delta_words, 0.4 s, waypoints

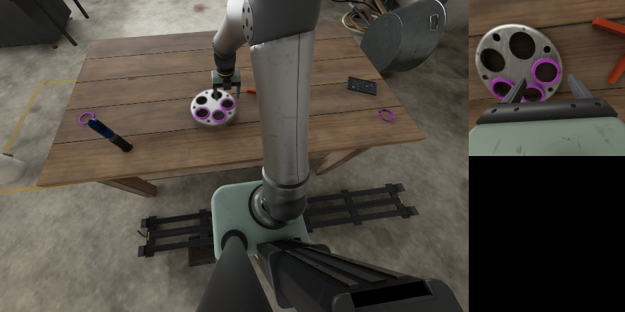R -33 545 540, 0 100 0, 99 0 12, 86. Base. Camera 632, 0 91 40, 100 0 0

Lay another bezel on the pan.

R up 25 near 1 tipaway 0
